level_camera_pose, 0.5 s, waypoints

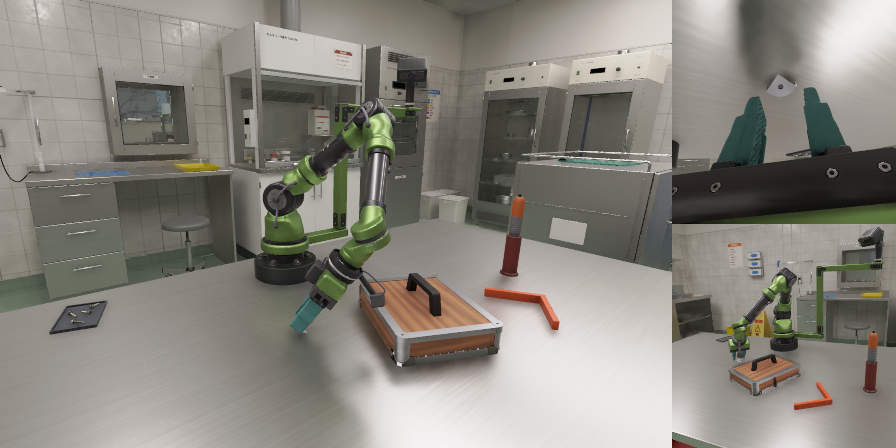R -62 352 634, -58 81 8, -13 1 -99, 38. Camera 386, 0 25 97, 100 -1 0
R485588409442581508487501401038

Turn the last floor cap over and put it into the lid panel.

R483591409442581507488500401038
